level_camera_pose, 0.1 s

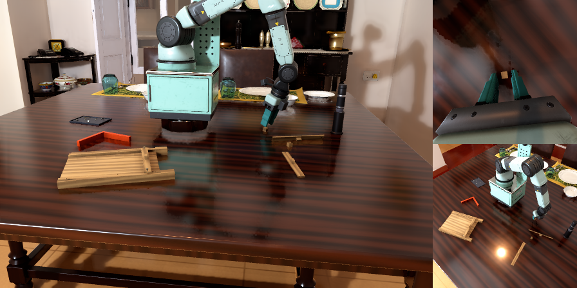R 210 389 1398, -25 94 23, 66 0 75, 30. Camera 429, 0 33 94, 100 -1 0
R552597600475594523566500575030

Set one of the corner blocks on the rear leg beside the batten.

R552598600
